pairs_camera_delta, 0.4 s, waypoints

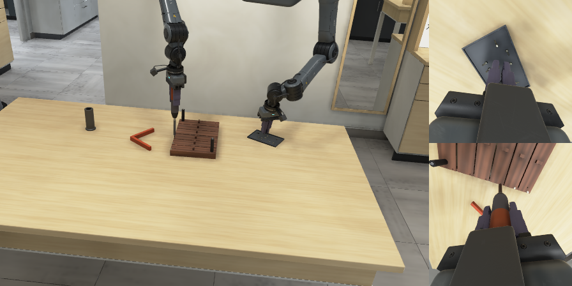R -169 -179 1744, -6 87 48, 41 46 -79, 34. L 236 -61 1914, -13 76 64, 94 -12 33, 8. Base. Camera 893, 6 -88 -48

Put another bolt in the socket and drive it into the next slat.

R: position x=+0 y=+2 z=+0 grip=-34 | L: position x=-1 y=+0 z=-1 grip=+1
